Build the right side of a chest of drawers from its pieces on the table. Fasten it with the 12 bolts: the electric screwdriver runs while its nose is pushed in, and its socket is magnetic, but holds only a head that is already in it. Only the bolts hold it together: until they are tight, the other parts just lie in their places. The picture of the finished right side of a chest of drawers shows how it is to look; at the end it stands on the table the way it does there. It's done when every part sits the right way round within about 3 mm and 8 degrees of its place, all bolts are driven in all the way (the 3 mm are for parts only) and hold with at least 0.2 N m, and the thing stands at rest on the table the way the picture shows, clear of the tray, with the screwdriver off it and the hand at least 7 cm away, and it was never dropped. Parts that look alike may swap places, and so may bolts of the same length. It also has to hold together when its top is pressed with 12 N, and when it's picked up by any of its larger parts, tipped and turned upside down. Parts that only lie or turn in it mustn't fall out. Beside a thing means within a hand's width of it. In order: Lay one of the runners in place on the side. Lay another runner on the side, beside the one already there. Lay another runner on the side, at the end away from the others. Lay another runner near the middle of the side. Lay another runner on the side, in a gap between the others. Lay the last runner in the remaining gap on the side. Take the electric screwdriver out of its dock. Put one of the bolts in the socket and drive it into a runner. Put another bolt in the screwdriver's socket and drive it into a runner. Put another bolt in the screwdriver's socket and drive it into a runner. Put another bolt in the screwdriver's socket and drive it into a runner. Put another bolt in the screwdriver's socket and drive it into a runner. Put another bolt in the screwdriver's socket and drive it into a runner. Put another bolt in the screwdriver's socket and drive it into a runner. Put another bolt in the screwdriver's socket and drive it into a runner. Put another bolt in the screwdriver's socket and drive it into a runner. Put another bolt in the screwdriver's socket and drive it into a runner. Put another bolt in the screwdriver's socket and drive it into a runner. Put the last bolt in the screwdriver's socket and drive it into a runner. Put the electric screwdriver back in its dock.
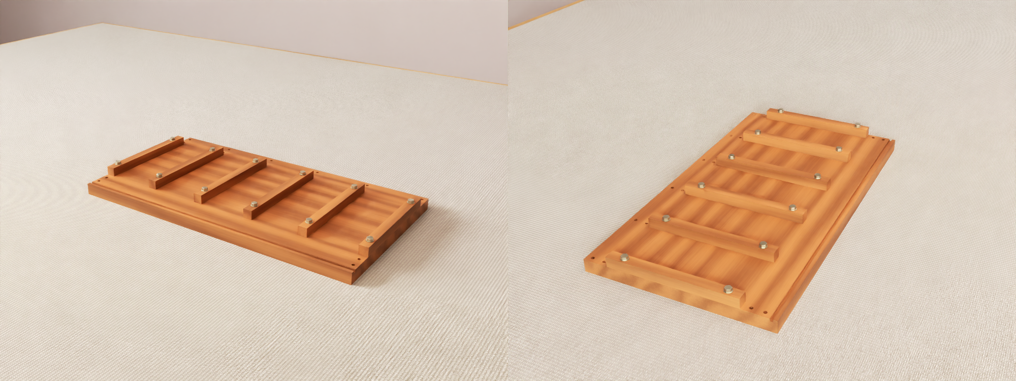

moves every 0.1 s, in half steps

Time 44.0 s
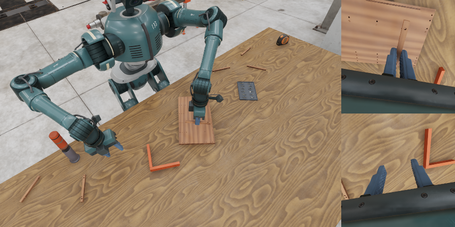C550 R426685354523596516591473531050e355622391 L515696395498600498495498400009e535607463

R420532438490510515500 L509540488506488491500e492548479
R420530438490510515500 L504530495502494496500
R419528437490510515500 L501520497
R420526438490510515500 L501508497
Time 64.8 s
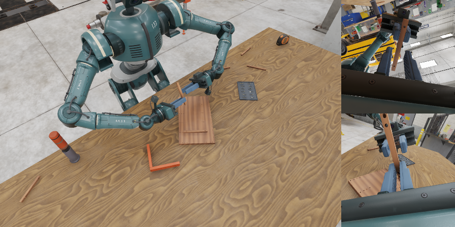C550 R502676420580499560552450431009e387651380 L499669423422502437554452431025e564655529

L484502489500500500500
L489502493
L494500494
hold
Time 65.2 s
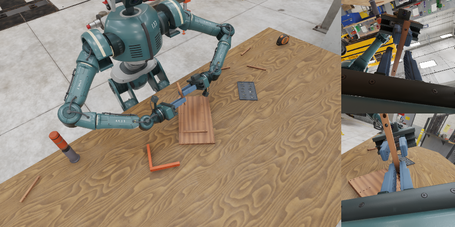C550 R502676420580499560552450431009e387651380 L496669421422502437554452431025e564656526

hold
L498500501500500500476
hold
L500500500
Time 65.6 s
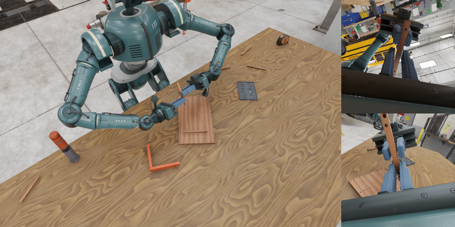C550 R502676420580499560552450431009e387651380 L496669421422502437554452431011e564656526

hold
hold
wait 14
R500500500500500500521
hold
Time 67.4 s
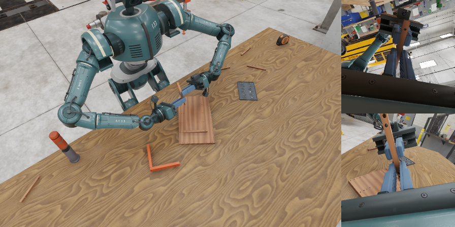C550 R502676420580499560552450431009e387651380 L496669421422502437554452431009e564656526

hold
R500500500
hold
R495500496
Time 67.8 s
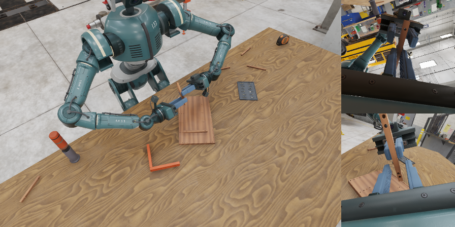C550 R502676420580499560552450431030e387651380 L496669421422502437554452431009e564656526

R488500491
R475500478498500501500
R464498464
R462494446494504506500
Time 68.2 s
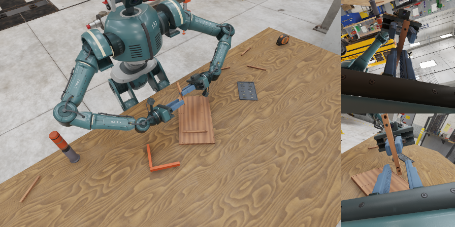C550 R497676415580500560552450431030e382649381 L496669421422502437554452431009e564656526

R466492432488506514500
R481486423481508526500 L504500502
R499482414474512534500 L509500506
R513478406470514539500 L516502507502500496500
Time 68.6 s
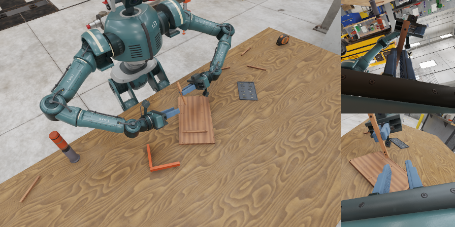C550 R493673398582522553557450434030e378636379 L497669421422502437554452431009e564656527

R519474400468516540500e532402487 L520508502507500489500
R512474404467516541500 L522518486514500477500e519450481
R497476418467516541500e531396505 L519528470521502466500
R471476440468518543500e510400517 L516534453529502459500
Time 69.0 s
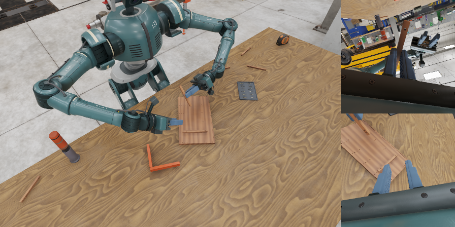C550 R494669378574557534564453439030e384615378 L501673419423520439546452426009e567646523

R444468469468516543500e483412527 L516530441530502454500
R419472493468516543500e460434531 L516534439531502451500
R407470509467516541500e446456535 L521538438532502448500
R399470519468516543500e444478532 L522538440533502450500
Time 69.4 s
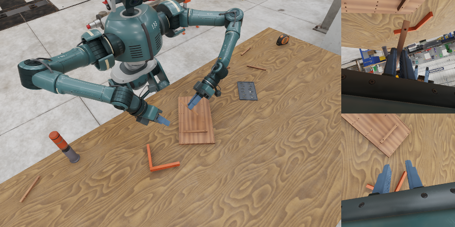C550 R479662374555583508570459442030e376601385 L505682406436559450528457414009e566623500

R396472521468516543500e451496523 L521536443533502450500
R403474517468514540500e460504515 L519532442534504449500
R412476514472512535500 L517530440534504449500
R430482512480510529500e482502509 L517530440534506451500e398480394
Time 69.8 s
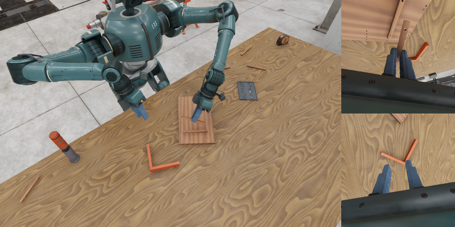C550 R460656377532593485574465443030e367600389 L509689395459585468514471405009e548606475

R452488510488506519500 L518530445535506453500e405522406
R474496507494502513500 L515534448532504457500e411554416
L515536451528504462500e412576425
R499500503501500502500e502506496 L511536465522504470500e425578445
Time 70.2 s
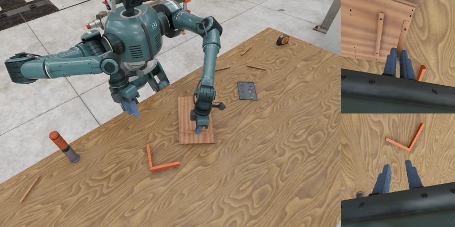C550 R451654378520595475576469442030e366600390 L515696382494600494503494400009e529615456

L506538480515504482500
L501534490508502493500e471552483
Re500500500 L501524497
L501514502
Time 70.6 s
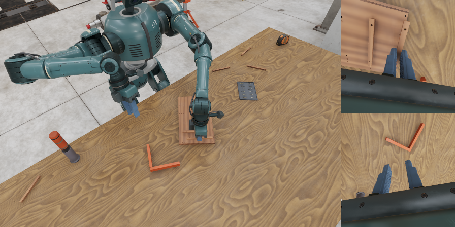C550 R451654378520595476575469442030e366600389 L516702379502600501502501400009e521626451

L500506500500500500500
R500498500
hold
hold
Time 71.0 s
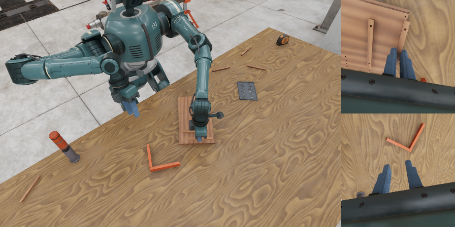C550 R451654378520595476576469442030e366601389 L516703379502600501502501400009e521627452

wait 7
L498502501
L497506502
L492512502
L488516503
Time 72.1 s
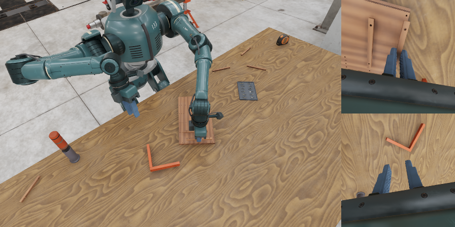C550 R451654378520595476576470442030e366601389 L515704379502600501502501400009e521627452

L485518502e500518500
Re500498500 L488520500
L493516500
L495510499
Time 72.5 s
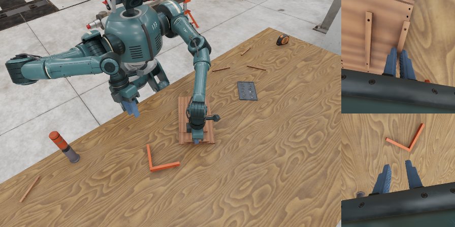C550 R451654378520595476576469442030e366601390 L512708379502600501502501400009e520630451

L496512500
L500506500
L500504500
L500504500
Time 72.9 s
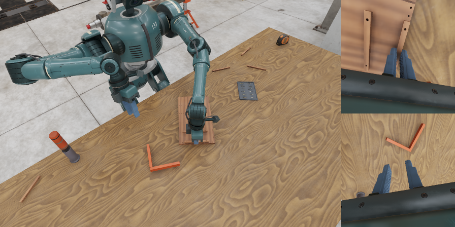C550 R451654379520595476576470442030e366601390 L512710379502600501502501400009e520631451

L499504498
L499504498501500502500
hold
hold
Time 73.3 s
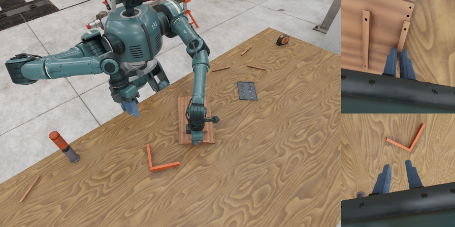C550 R451654378520595476576470442030e366601390 L512710379502600501502501400009e519632451

hold
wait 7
L498500501498500501514
L498498501498500501508
L497498499
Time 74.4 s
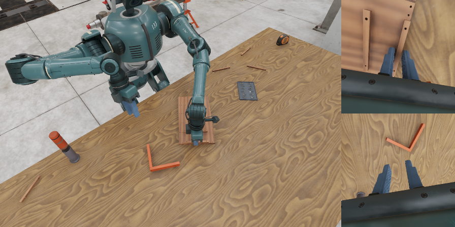C550 R451654378520595476576470442030e366601390 L512710379502600501502501400016e520631451

hold
hold
L500498500
L500492500500500500524
L503484501
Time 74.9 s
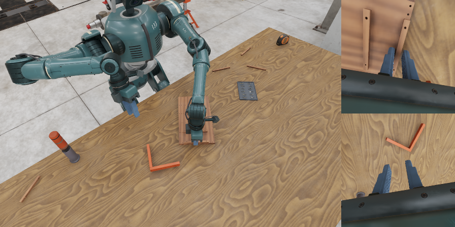C550 R451654378520595476576470442030e366601390 L512709379502600501502501400019e520631451

L503478501
L500472500
L500474500
L500482500
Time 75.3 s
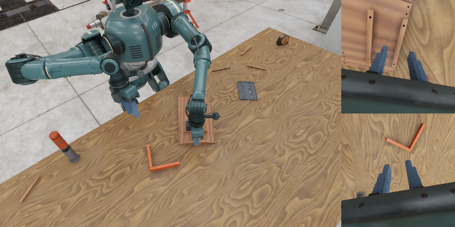C550 R451654378520595476576470442030e366601390 L512704379502600501502501400041e521627451

L500490500
hold
L500498500
hold
hold
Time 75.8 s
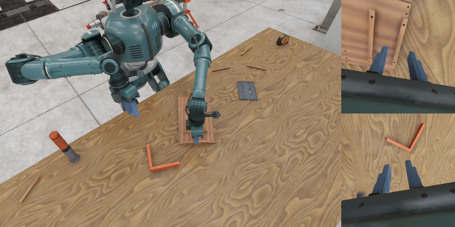C550 R451654378520595476576470442030e366601390 L512703379502600501502501400041e521626452

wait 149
L500498500
L501492502
L506484513503500501516
L514478531505498501500
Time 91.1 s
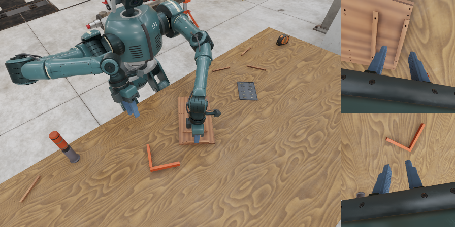C550 R451654378520595476576470442030e366601390 L513700381501600502502502400048e522625452

L523480554508496502500
L533484574511496503500
L542492584514496503500
L548496590516494504500
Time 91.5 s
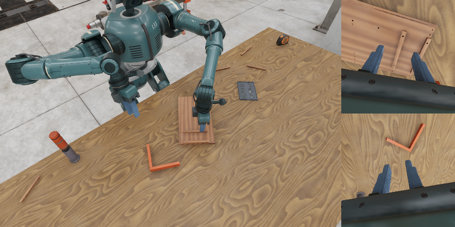C550 R451654378520595476576469442030e366601390 L519697395500600509504509400057e535617460

L549500596518494503500
L547504600518494503500
L544504600516494504500
L543502602516496504500
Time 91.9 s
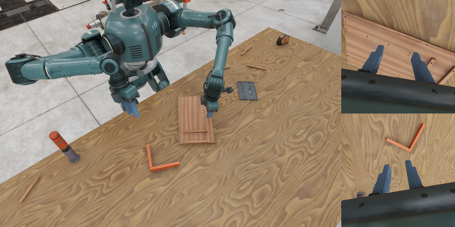C550 R451654378520595476576470442030e366601390 L530698419496598522509522403057e548612473

L542498601517496501500
L540500597517494501500
L541500594517494501500
L543500598517494501500e542508568
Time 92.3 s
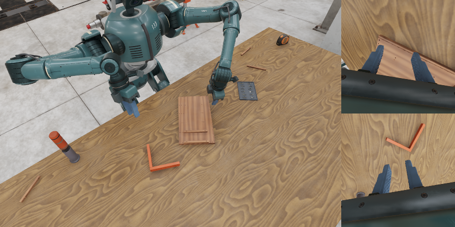C550 R451654378520595476576470442030e366601390 L539698440494594533512534407057e557610486

L545500601517496501500
L546502603516496504500e537522580
L545502601517494501500e533526581
L544502600517494501500
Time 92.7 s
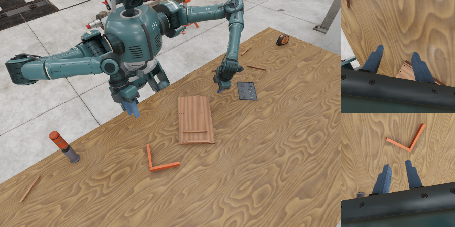C550 R451654378520595476576469442030e366601390 L548698462491590544516544412057e565614504

L544500595517496501500e520522575
L547498593517496501500
L545496594517496501500
L542492596516496500500
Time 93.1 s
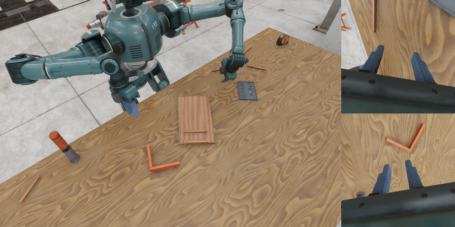C550 R451654378520595476576470442030e366601390 L558697483488584554518555418057e569617520

L540494597516496500500
L543496598516496500500
L540502588516496500500
L530510573514496501500
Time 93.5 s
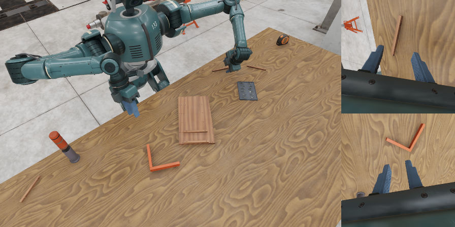C550 R451654379520595476576469442030e366601390 L566697504486577562520564426057e568619535

L521520550510498501500e498520527
L515530528506500499500
L509528511
L503522501
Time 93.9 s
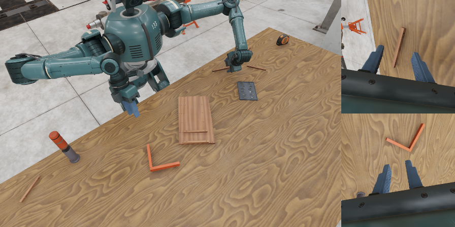C550 R451654378520595476576469442030e366601389 L569702509486575565521567428057e568623538

L501514497500500500500
hold
hold
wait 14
L498500501500500500468
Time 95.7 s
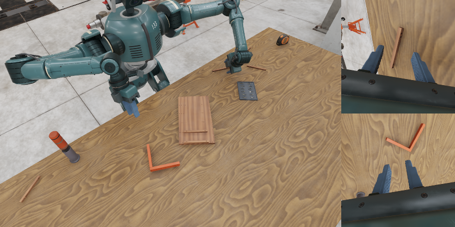C550 R451654378520595476576470442030e366601389 L569704509486575565521567428057e568623537

L495502503495500499500
L490504503486500497500
L481508507475500494500e485518568
L474512511464500491500
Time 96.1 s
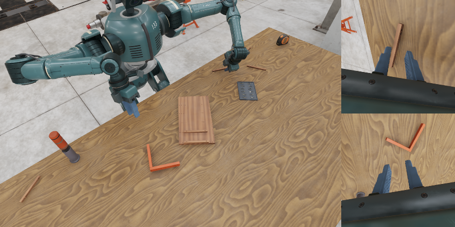C550 R451654378520595476576470442030e366601389 L566705510489583554523556420025e566625545

L468516513456500489500
L464516510451500488500
L467516511451500488500
L471514510452500490500
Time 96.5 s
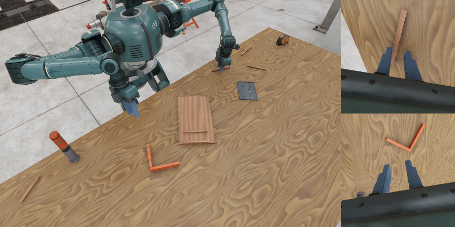C550 R451654379520595476576470442030e366601389 L559709512497598521526521406025e554630569

L476514507462500491500
L479516504470500493500
L486516504484500496500
L493516504492500498500
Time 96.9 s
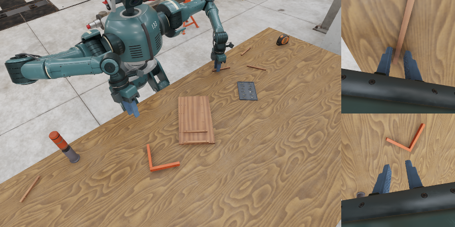C550 R451654378520595476576470442030e366601389 L555712512502600502527502404025e542634583

L498514501
L500508500
L500504500
L500502500500498500476
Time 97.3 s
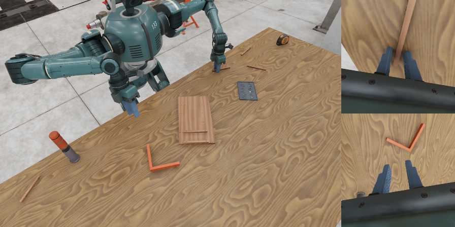C550 R451654378520595476576470442030e366601389 L555714513502600502527501404024e541634583

L500500500
hold
hold
hold
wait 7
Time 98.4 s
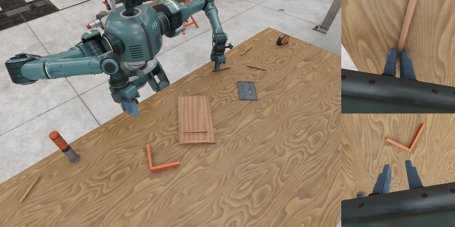C550 R451654378520595476576470442030e366601389 L555713513502600502527501404009e541634583

L500496500
L499488503
L498478501500502500500
L499464498500504500500
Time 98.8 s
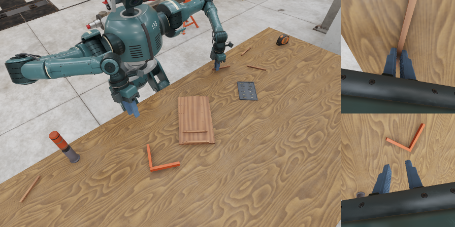C550 R451654378520595476576470442030e366601389 L555710513502600501527501404009e540634584

L498454492498510501500
L490456483497520502500
L483464473495534503500
L478476460492546502500
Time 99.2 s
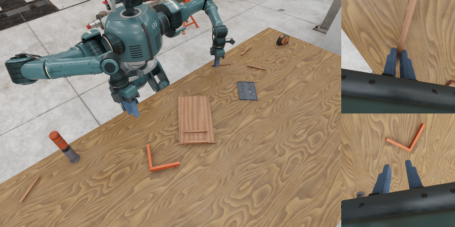C550 R451654378520595476576470442030e366601389 L552701508501600498507498400009e540634584

L475484455489554502500
L475484452488556503500
L474482450487558501500
L474482450486558499500
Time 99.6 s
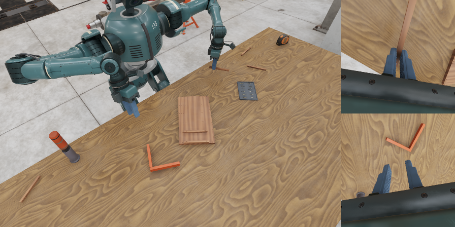C550 R451654378520595476576470442030e366601389 L547697498497599489465489407009e546632579

L473484451486556499500
L473486451485556498500
L472486454484556496500
L471484452482556494500
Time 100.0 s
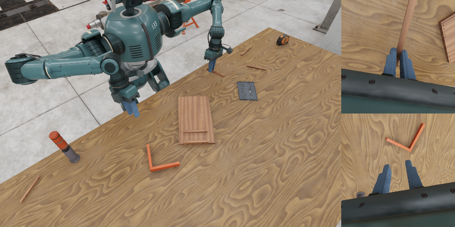C550 R451654378520595476576470442030e366601389 L542695489494598481434482427009e551630573

L471484452482556494500
L473484451484556493500
R501500502500498500514 L473484451483556492500
R508500505503492501500 L474484450480556491500
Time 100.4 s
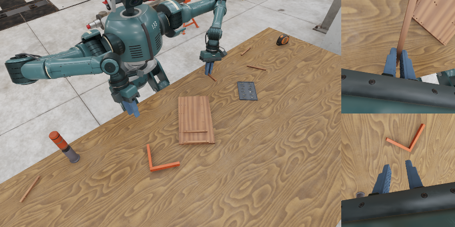C550 R451654379520595476576470443035e366601389 L535691477489595472407480470009e557628565

R513502511505482501500 L475484452480554491500
R523502514510470501500 L475484452481552488500e521484461
R531502521512458500500 L475484452480552486500
R540502527515450498500 L475482452480554486500
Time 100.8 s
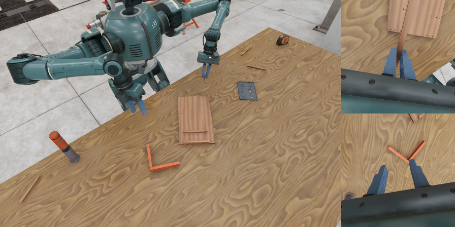C550 R457655383524597489589474462044e369600388 L530687466484592464401488511009e562625557

R546502533517444497500 L475482452479552485500
R549500534515442493500 L474484450479552485500e515484458
R548500532514442489500e533510485 L474484450478552483500
R546500530515442486500 L477482451477550481500e512488458
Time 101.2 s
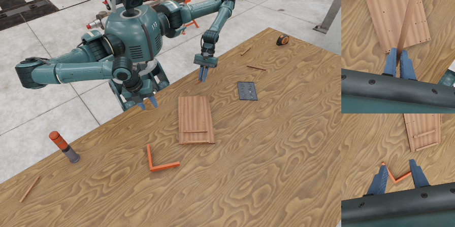C550 R467654390529595512596471500044e376602385 L524683455480588457413505550009e566622547

R545500531514444484500 L475484452477550481500
R544504534513444483500 L474486453477550481500
R545498531513446478500 L474482453476548480500
R544498530513446476500 L473484451475548478500
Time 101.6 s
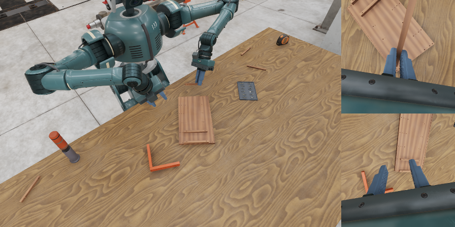C550 R477655397532588534583457534044e384605381 L519680444476583450440527575009e568621537

R544498530512446474500 L474486450475548478500
R543498532512448469500e537524487 L474486450475548478500e504488456
R544500534511452468500 L473486451474546476500
R544500530511454468500 L473486451473546474500
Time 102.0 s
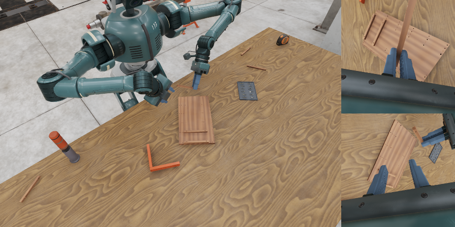C550 R487654405533577554554437556044e392611378 L513677433471578444476550583009e569619527

R541504529510460470500 L473486451472546473500
R535512530507470477500 L475486452472544473500
R527518533504480484500 L474484453474540473500
R521526531502492492500 L477486458476536475500e496488458
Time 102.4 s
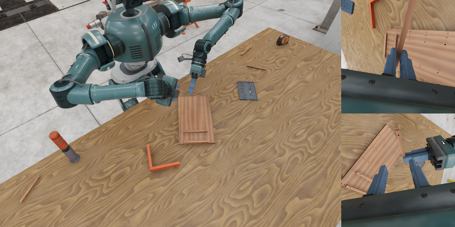C550 R494657411532570564532428562044e400617376 L507674422468573439513567573009e568618517

R518532529501498497500 L480488468480530479500
R512532528 L489492478487520487500
R509526523 L494496487491510494500
R507516515 L499496494495504496500
